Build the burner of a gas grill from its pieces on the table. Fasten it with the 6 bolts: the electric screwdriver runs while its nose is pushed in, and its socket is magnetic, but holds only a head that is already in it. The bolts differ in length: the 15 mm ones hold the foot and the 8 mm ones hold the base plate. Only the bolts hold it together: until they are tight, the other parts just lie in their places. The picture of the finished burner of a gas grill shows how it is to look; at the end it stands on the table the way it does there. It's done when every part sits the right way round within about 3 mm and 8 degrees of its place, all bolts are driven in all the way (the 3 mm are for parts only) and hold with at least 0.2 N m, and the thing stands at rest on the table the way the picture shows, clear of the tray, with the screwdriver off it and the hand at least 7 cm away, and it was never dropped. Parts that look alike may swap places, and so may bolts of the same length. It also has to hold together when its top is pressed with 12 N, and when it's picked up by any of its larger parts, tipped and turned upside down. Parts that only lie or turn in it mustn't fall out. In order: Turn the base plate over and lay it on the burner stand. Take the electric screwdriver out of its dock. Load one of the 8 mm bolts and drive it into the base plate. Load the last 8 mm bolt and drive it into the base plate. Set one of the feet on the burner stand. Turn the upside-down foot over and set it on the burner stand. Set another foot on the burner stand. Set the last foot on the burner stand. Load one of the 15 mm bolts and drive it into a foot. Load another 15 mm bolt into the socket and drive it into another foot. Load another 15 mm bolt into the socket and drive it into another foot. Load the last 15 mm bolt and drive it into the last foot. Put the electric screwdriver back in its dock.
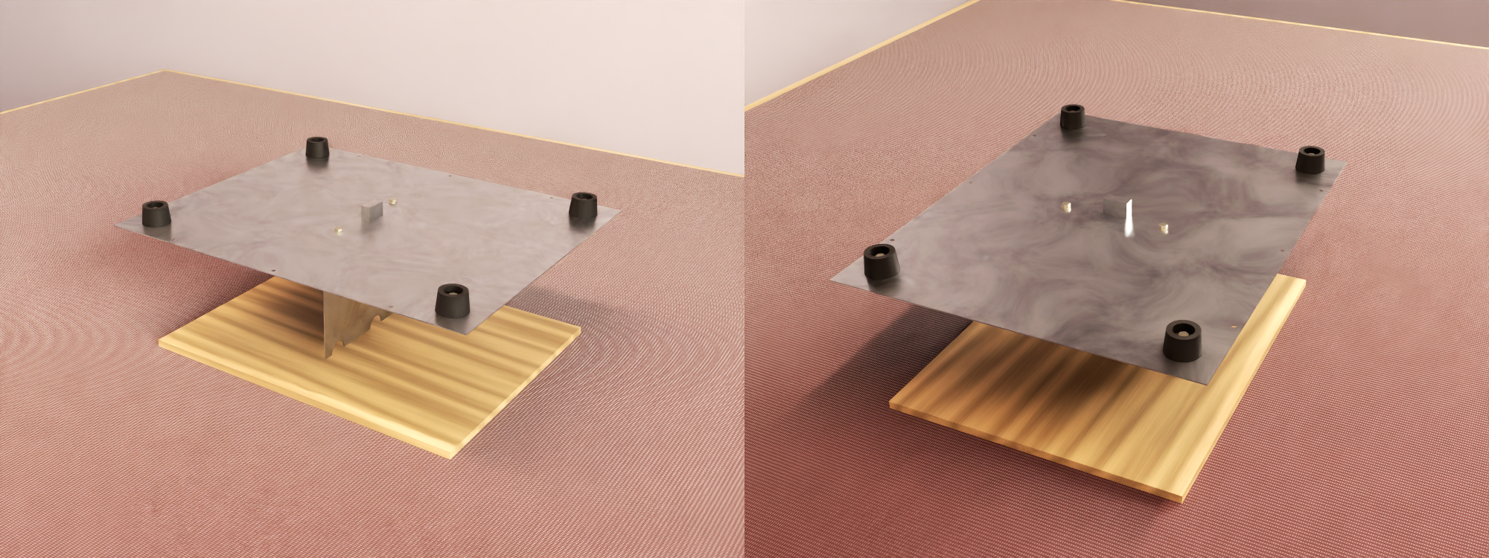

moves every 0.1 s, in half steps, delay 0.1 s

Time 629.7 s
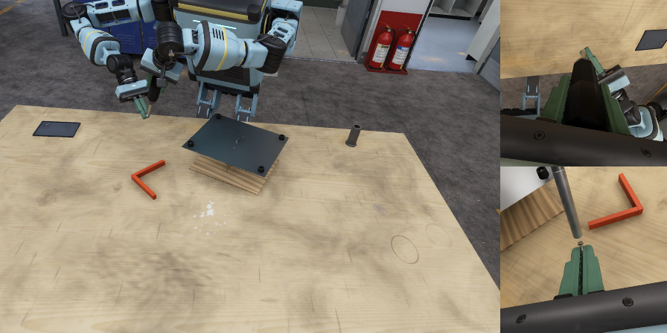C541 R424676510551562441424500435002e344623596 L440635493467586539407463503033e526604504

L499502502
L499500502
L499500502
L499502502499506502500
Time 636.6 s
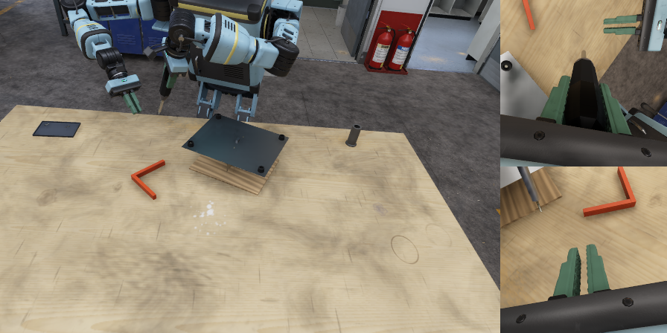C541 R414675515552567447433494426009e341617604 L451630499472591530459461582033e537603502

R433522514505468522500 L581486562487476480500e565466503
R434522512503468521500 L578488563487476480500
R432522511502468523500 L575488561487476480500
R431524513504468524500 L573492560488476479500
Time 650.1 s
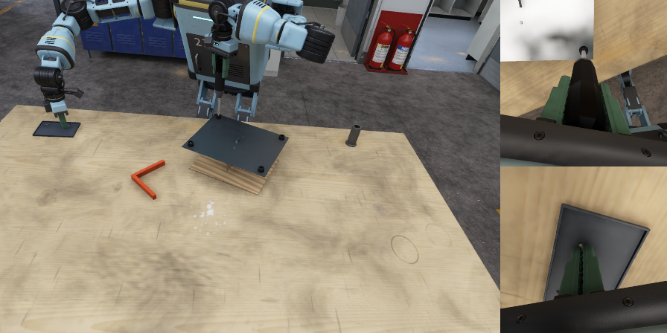C541 R337708529500600500554500416002e344619598 L488637529500600500421500561033e561593505

L499500497
L501500498
L503498504
L500498504
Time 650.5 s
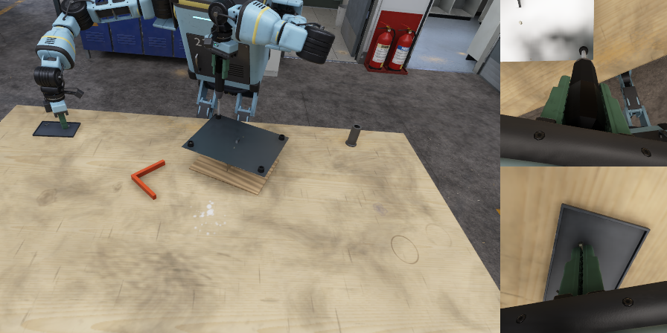C541 R337708529500600500554500416002e344619598 L488637529500600501421500561033e561593505

L495498502
L496498498
L500498496
L502500496502500501500
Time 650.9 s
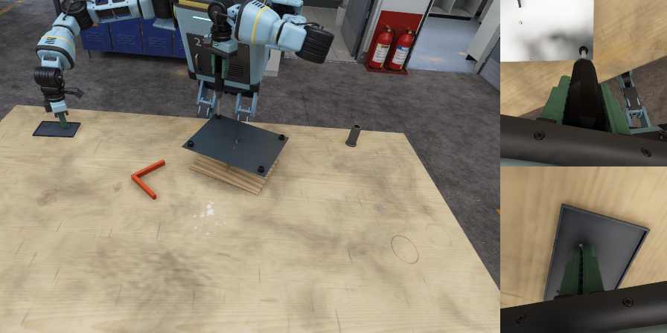C541 R337708529500600500554500416002e344619598 L488637529501600500421501561033e560593505

L502500501
L501502503
L499504502
L500506500
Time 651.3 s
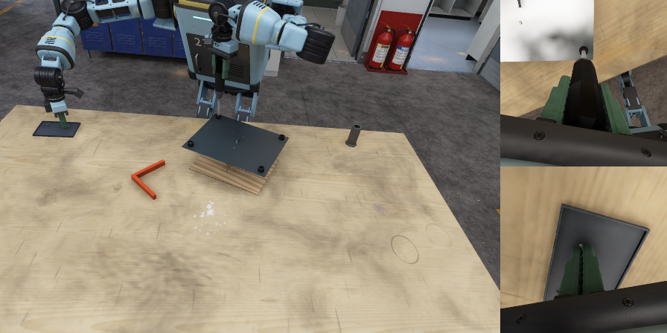C541 R337708529500600500554500416002e344619598 L488637529500600501421500561033e561593505

L500508500
hold
hold
hold
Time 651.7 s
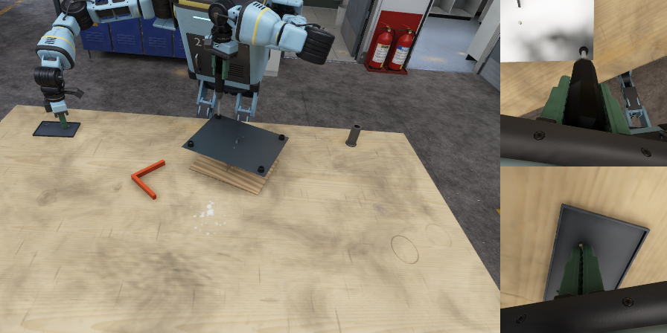C541 R337708529500600500554500416002e344619598 L488638529500600501421500561033e561594505

L501504503
hold
L499504502
hold
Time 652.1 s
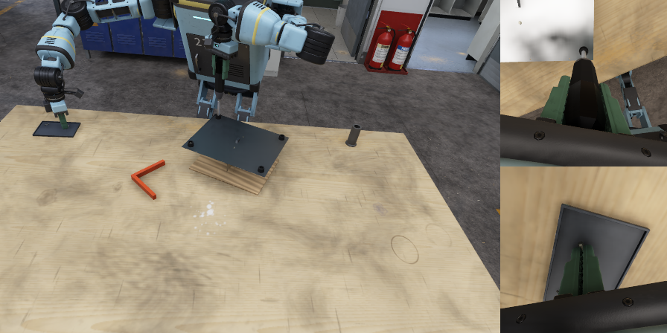C541 R337708529500600500554500416002e344619598 L488638529500600500421500561033e561594505

L498506499
hold
hold
L502504501
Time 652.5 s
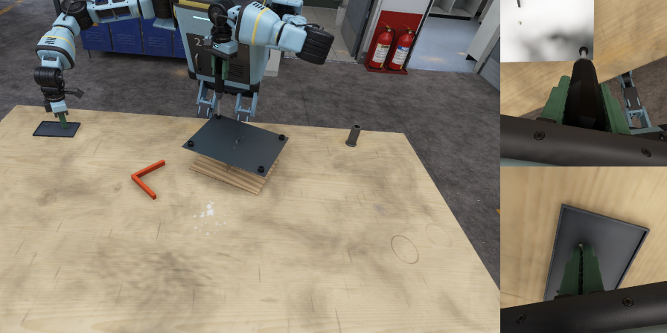C541 R337708529500600500554500416002e344619598 L488638529501600501421500561033e560594505

hold
hold
L501506503
hold
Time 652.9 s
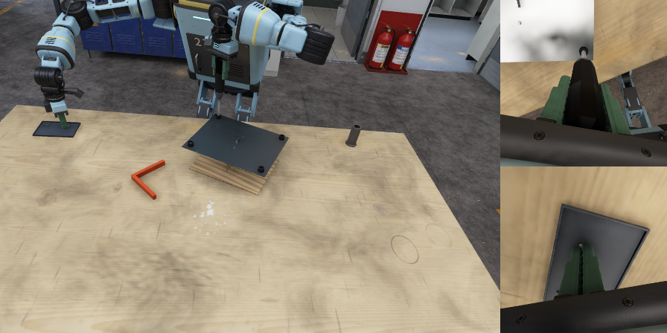C541 R337708529500600500554500416002e344619598 L488638529500600501421500561033e561594505

L500506500
hold
hold
hold
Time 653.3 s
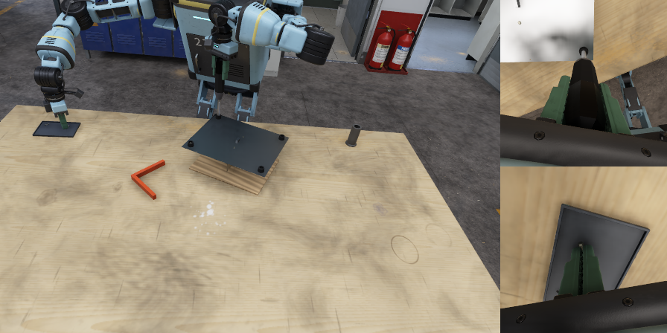C541 R337708529500600500554500416002e344619598 L488638529500600501421500561033e561594505

hold
hold
hold
hold
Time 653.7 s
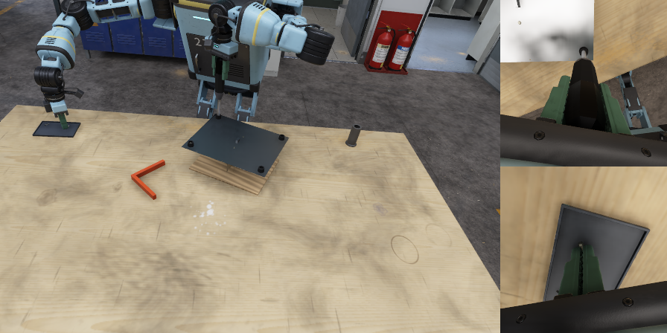C541 R337708529500600500554500416002e344619598 L488639529500600501421500561033e561594505

hold
hold
L500506500
hold
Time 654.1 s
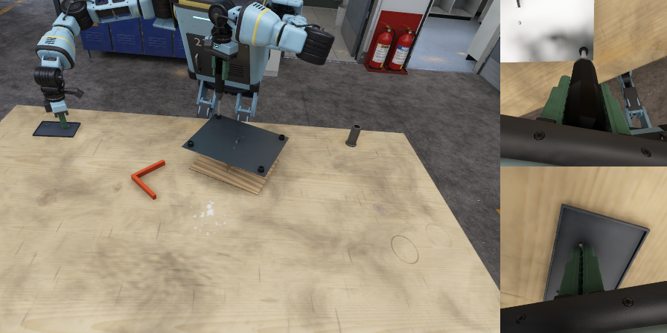C541 R337708529500600500554500416002e344619598 L488639529500600501421500561033e561594505

hold
hold
hold
hold
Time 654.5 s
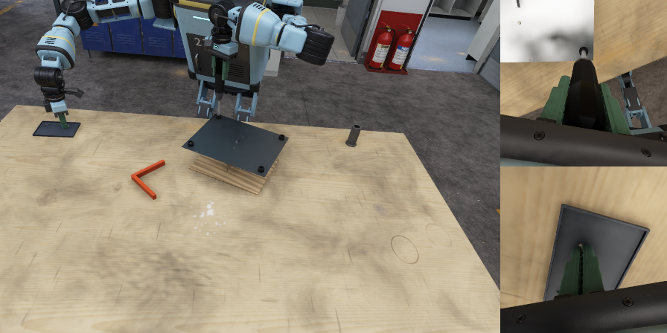C541 R337708529500600500554500416002e344619598 L488639529500600501421500561033e561594505

hold
L499506502
hold
hold
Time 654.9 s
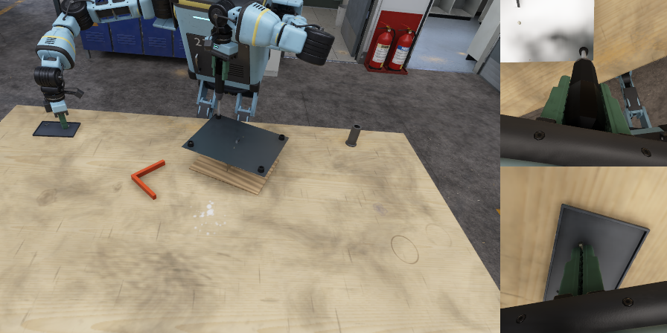C541 R337708529500600500554500416002e344619598 L488639529500600501421500561033e561594505

hold
hold
hold
hold
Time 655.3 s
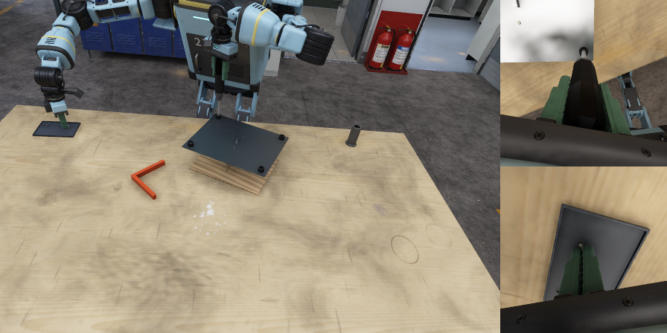C541 R337708529500600500554500416002e344619598 L488639529500600500421500561033e560594505

hold
hold
L500506500
hold
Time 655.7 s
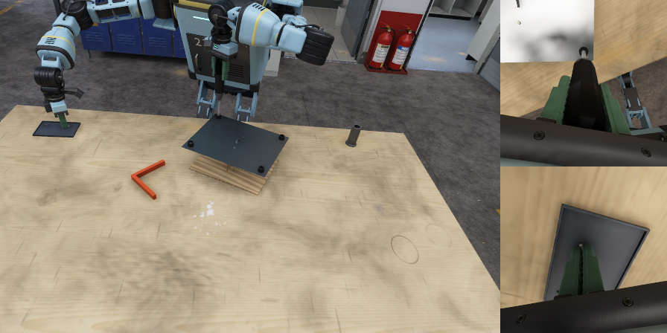C541 R337708529500600500554500416002e344619598 L488639529500600500421500561033e560594505

hold
hold
hold
hold
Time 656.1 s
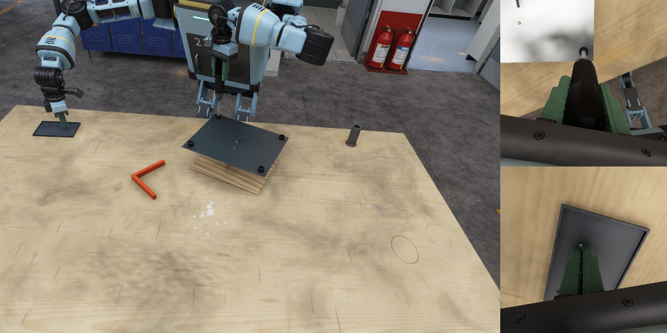C541 R337708529500600500554500416002e344619598 L488639529500600501421500561032e560594505

hold
hold
hold
hold
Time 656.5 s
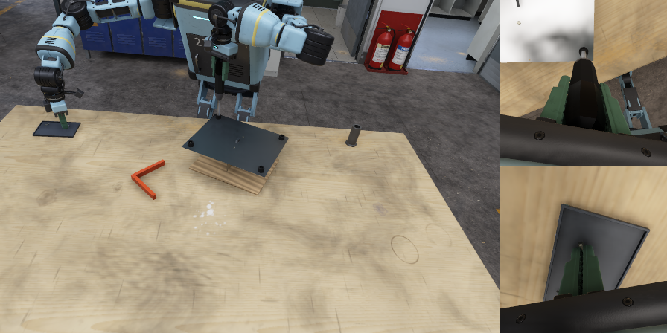C541 R337708529500600500554500416002e344619598 L488639529500600501421500561033e560594505

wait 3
L499498502500498500500
L500494500500496500500
L501494498
L500492500
L499492502
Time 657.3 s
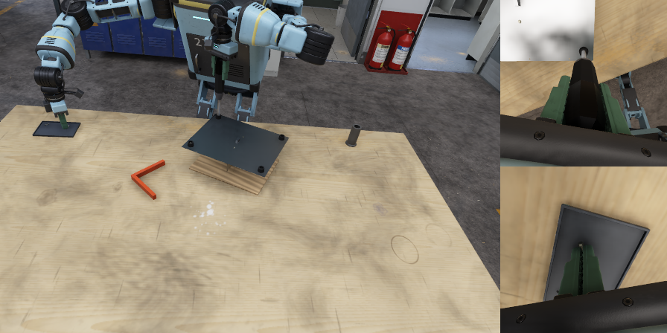C541 R337708529500600500554500416002e344619598 L488639529500600501420500560033e561594505

L500490504
L499488502
L501490498
hold
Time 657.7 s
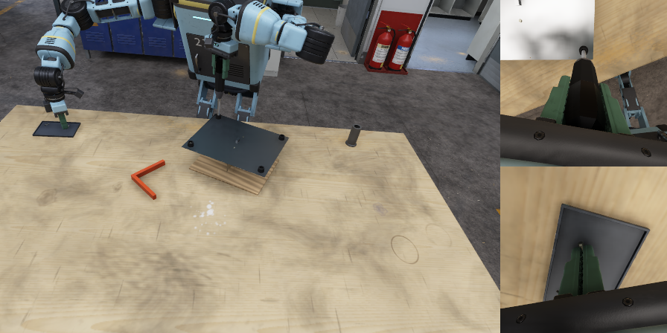C541 R337708529500600500554500416002e344619598 L488637530500600500420500560033e560593505

hold
hold
hold
hold
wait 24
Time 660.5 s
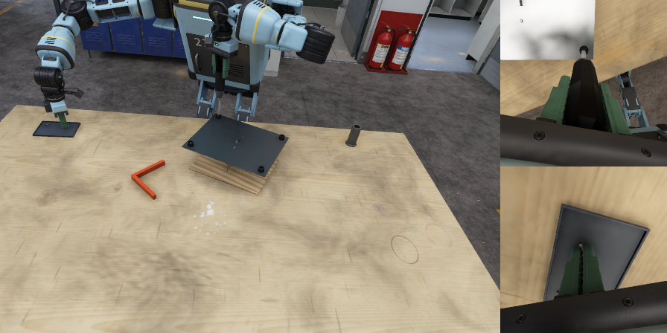C541 R337708529500600500554500416002e344619598 L489637529500600501420500560033e561593505

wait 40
R500500500 L497496501
R500496500 L497492501
R501490498 L498486499
R510480498501502498500 L494480499499500502500
R521470499504502493500 L484474501498500504500
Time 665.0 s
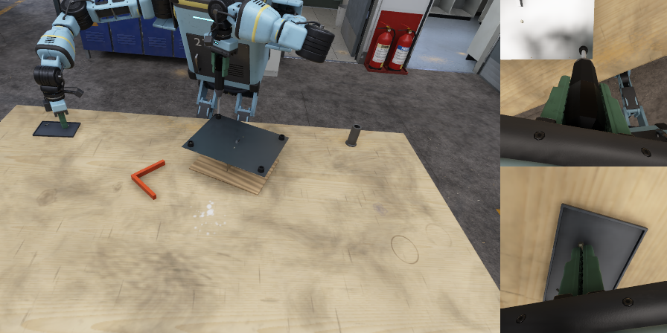C541 R337707529501600500554500416002e343619598 L488635529500600501420500560033e560592505

R538464494507504486500 L468472502498500508500
R553462492511504478500 L454474502497500512500
R568462489513506473500 L442482501496500513500
R579462488515506469500 L431488500495500515500
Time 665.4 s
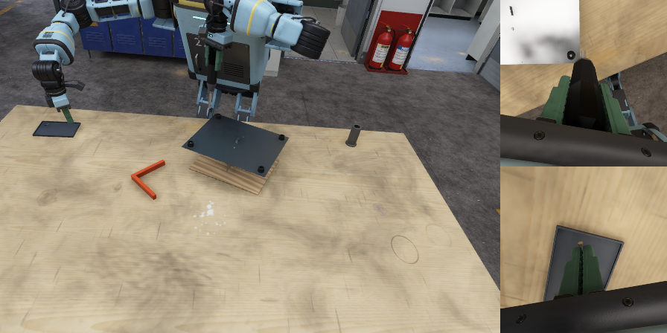C541 R346699528513599506551499414002e343617597 L480630529494600498420496560033e556590505

R587464487516506468500 L427492500494500517500e453492500
R587466487516508468500e510500465 L427492500491500518500
R587464487518508469500 L426492502491500518500
R587462487516508468500 L426490502494500517500
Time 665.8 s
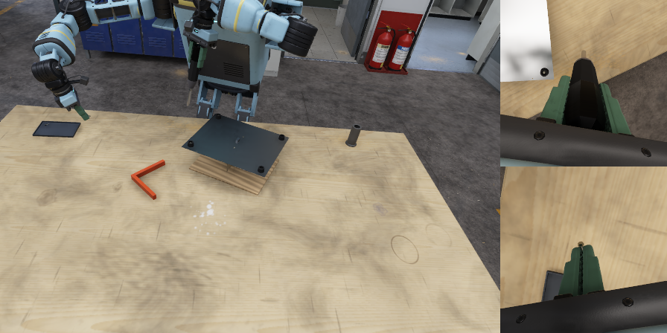C541 R365691525536592516546498411002e345618591 L464629529482598493421489560033e546588504

R589466490517508466500 L426494502496500518500
R588464489516506468500 L427494500493500519500
R588462489516506468500 L427494500493500519500
R586464488516508468500 L426494502494500517500
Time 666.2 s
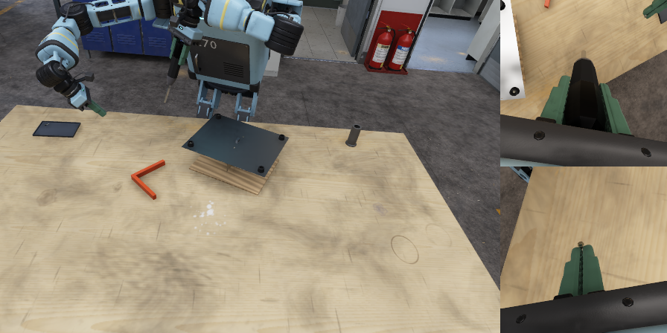C541 R384683522557578524541498409002e348620584 L448628529469595489423482561033e536589505

R576468490514508471500 L426496502494500517500
R563474490511504477500e510506480 L427500500494500517500e458502508
R543482494508502484500 L436504498495500515500
R527488495504502491500 L448508497494500513500
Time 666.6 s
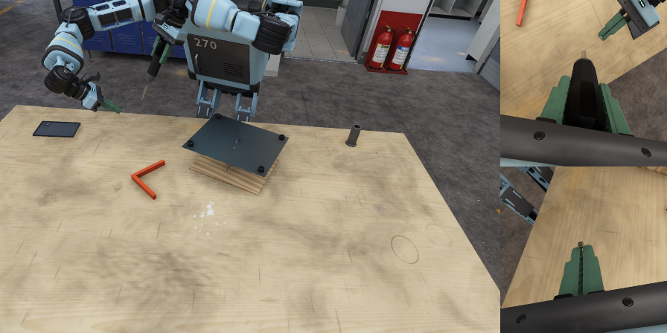C541 R400677520573562529537500407002e351622579 L431628529458589485425475562033e524590507

R512494497502502496500 L462512497496500509500
R504500500 L475516497
L487512496
L495506497499500502500
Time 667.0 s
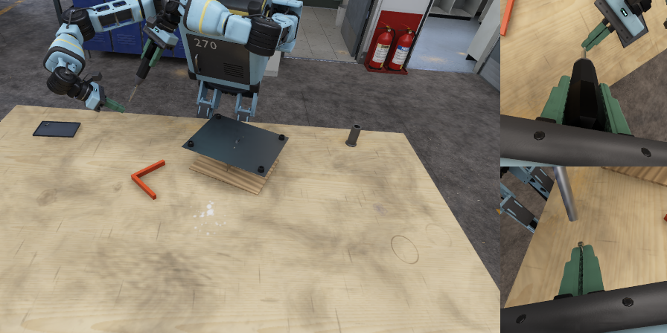C541 R401676520574561529536500407002e351623578 L425632528455587483426474562033e520592508

hold
hold
hold
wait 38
L497502501
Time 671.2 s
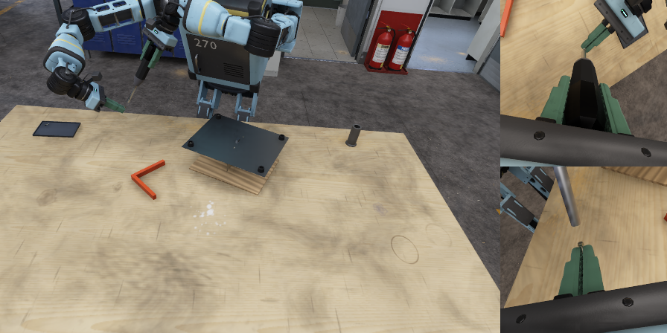C541 R401676520574561529536500407002e351623578 L425632528454587483426474562033e520593508

L491508500
L489514499
L492514498
L495510497
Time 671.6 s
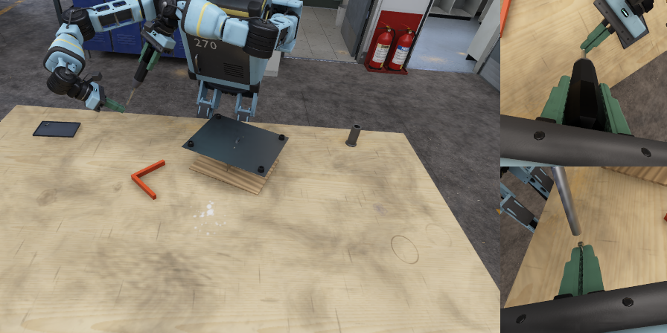C541 R401676520574561529536500407002e351623578 L423635528454587483426474562033e519595508

R500498500 L495506497
L496504498
L497502501
hold
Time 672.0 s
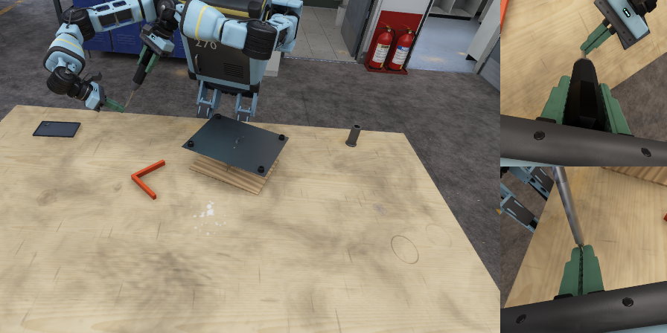C541 R401676520574561529536500407002e351623578 L422636528454587483426474562033e518595508

L500500500
L500502500505492503500
L500502500513480506500
L500500500517472506500
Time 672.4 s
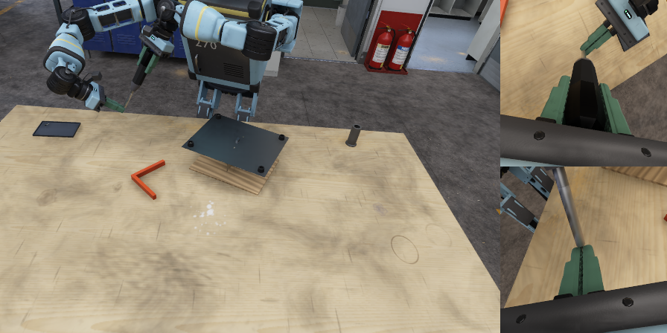C541 R401676520574561529536500407002e351623578 L422637528454587483424471558033e518596508

L500498500517470506500e500502500
R500498500 L500498500517470506500
L500498500517470506500
L502500501517468506500
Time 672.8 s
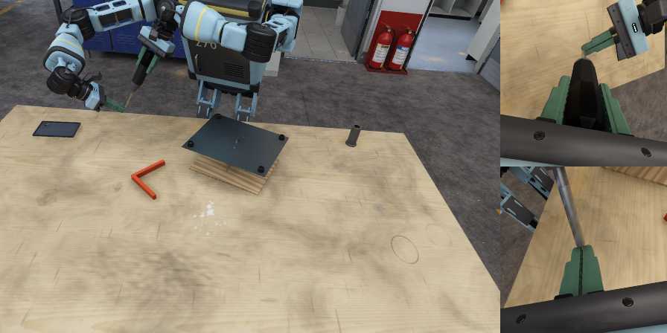C541 R401676520574561529536500407001e351622578 L422637527453587483415461536033e518597508

L501500503517468506500
L501500503517468506500
L500498500517470506500
L500498500517470506500
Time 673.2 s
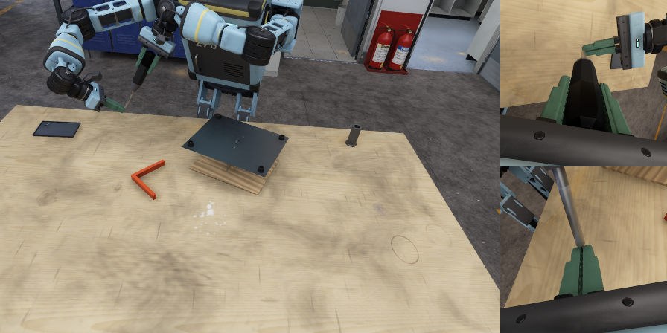C541 R401676520574561529536500407001e351622578 L422637528453587483412454506033e517600508

L500498500516470508500e500504500
L499500502516470508500
L499498502517470506500
L501498503517470506500
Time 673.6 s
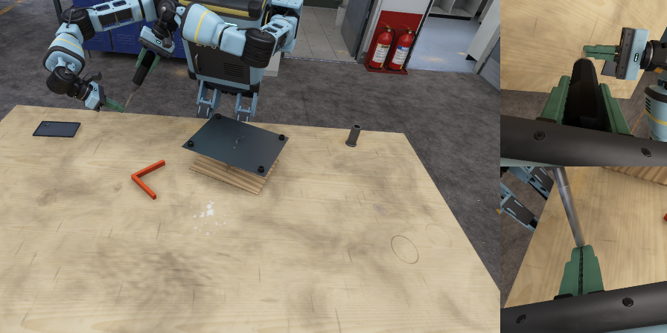C541 R401676520574561529536500407002e351622578 L422637528453587483415450483033e517601508

L502498501516470508500
L500498500513476506500
hold
hold
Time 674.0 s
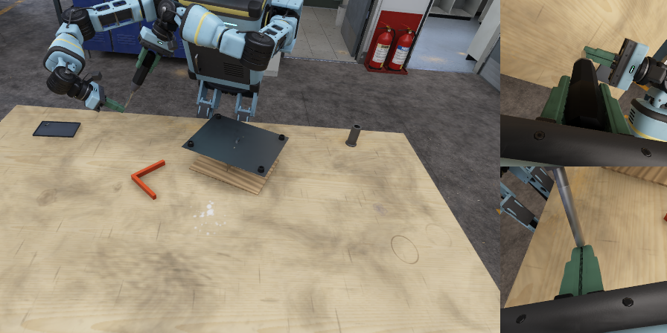C541 R401676520574561529536500407001e351622578 L422637528453586482422450462033e517604508

hold
hold
hold
hold
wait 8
